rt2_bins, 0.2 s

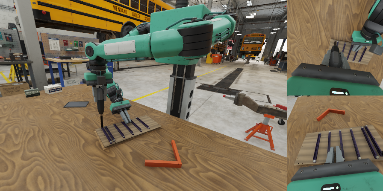R 459 -40 790, 18 80 -57, 98 -21 0, 7. L 579 -99 937, 1 0 -100, -96 28 -1, 30. Base. Camera 887 406 1155, -74 -59 -33, -64 77 4

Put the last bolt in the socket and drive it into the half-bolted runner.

0 128 128 128 128 128 128 235 128 128 131 128 128 128 209 128 128 128
